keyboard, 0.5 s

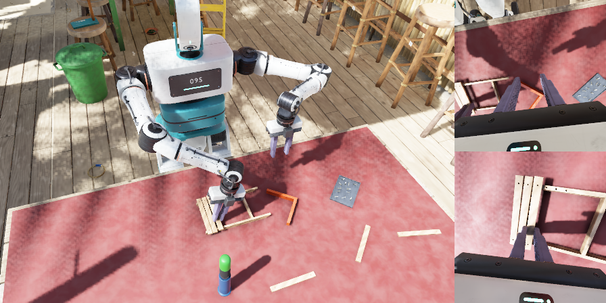R -20 1149 753, -23 97 -7, 92 24 32, 17. L 229 1017 982, 0 100 -1, 95 0 31, 49. Base. Camera 1186, 1 72 69, 100 -1 0

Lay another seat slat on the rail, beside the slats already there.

R> a1 f4 s1 j1 x6
